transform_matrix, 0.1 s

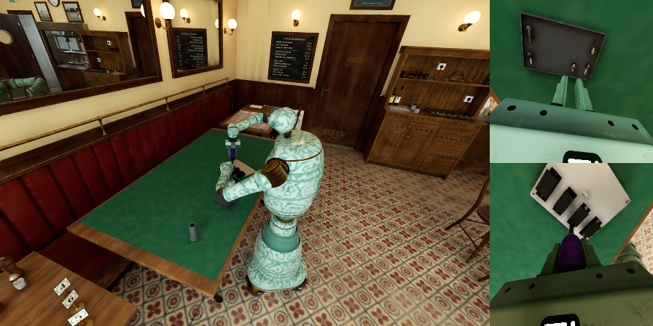R 496 -223 220, 0 0 -100, -87 -50 0, 37. L 426 20 51, 0 0 -100, 95 -32 0, 15. Base. Camera -81 1052 996, 30 -80 -52, -93 -37 4
right matrix: 0.501 -0.866 -0.005 0.496 -0.866 -0.501 0.000 -0.223 -0.003 0.004 -1.000 0.220; gripper: 0.037
left matrix: 0.321 0.947 -0.002 0.426 0.947 -0.321 0.001 0.020 0.000 -0.002 -1.000 0.051; gripper: 0.015
base: 0.000 0.000 0.000

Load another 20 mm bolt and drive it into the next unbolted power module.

right matrix: 0.501 -0.866 -0.004 0.496 -0.866 -0.501 0.000 -0.223 -0.002 0.004 -1.000 0.221; gripper: 0.027
left matrix: 0.321 0.947 -0.002 0.425 0.947 -0.321 0.001 0.020 0.000 -0.002 -1.000 0.051
